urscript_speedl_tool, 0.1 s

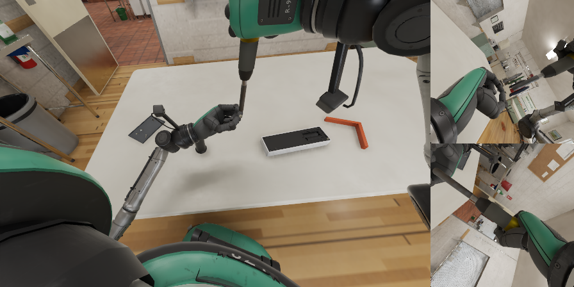R 50 69 329, -2 11 99, -100 8 -3, 0, tips 36 65 102, 20 35 71, 5 34 70, -9 31 66, -22 30 63. L 57 263 265, 87 -27 -40, -42 1 -91, 0, tips 18 -39 106, 19 -51 108, 6 -44 70, -10 -41 63, -22 -39 57. Base. Head 20 46. Camera 498, -4 81 58, 100 5 0

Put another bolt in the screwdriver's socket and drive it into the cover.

speedl(in_tool([0.013, 0.024, -0.001, -0.39, -0.10, -0.05]), a=5) # right
rq_move(255) # right
set_thumb([0.000, 0.000, 0.000]) # right
set_index([0.000, 0.000, 0.000]) # right
set_middle([0.000, 0.000, 0.000]) # right
set_ring([0.000, 0.000, 0.000]) # right
set_little([0.000, 0.000, 0.000]) # right
speedl(in_tool([0.000, 0.000, 0.000, 0.00, 0.00, 0.00]), a=5) # left
rq_move(255) # left
set_thumb([0.000, 0.000, 0.000]) # left
set_index([0.000, 0.000, 0.000]) # left
set_middle([0.000, 0.000, 0.000]) # left
set_ring([0.000, 0.000, 0.000]) # left
set_little([0.000, 0.000, 0.000]) # left
set_base([0.000, 0.000, 0.00])
set_head([0.00, 0.00])
